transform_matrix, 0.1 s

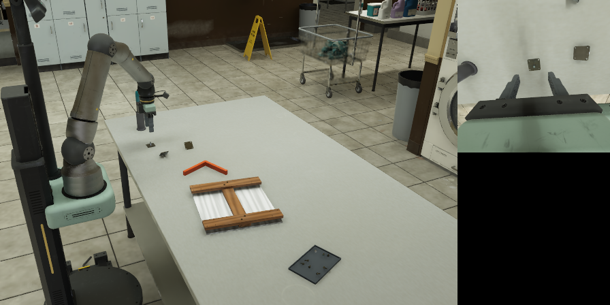R 381 329 96, 0 0 -100, 1 -100 0, 60. Base. Camera -35 -1540 919, 36 82 -45, 92 -40 0
matrix: 1.000 0.009 -0.001 0.381 0.009 -1.000 0.002 0.329 -0.001 -0.002 -1.000 0.096; gripper: 0.060
base: 0.000 0.000 0.000

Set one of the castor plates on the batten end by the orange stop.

matrix: 1.000 0.008 0.001 0.381 0.008 -1.000 0.004 0.328 0.001 -0.004 -1.000 0.074
